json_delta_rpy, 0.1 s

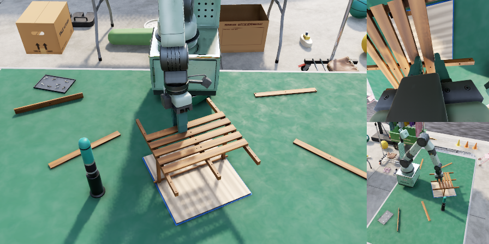R 394 -8 179, 14 6 -99, -89 -44 -15, 30. Camera 1165 22 910, -73 -2 -68, -2 100 0

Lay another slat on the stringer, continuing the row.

{"arm": {"position": {"x": -0.5, "y": -0.5, "z": 3.7}}}
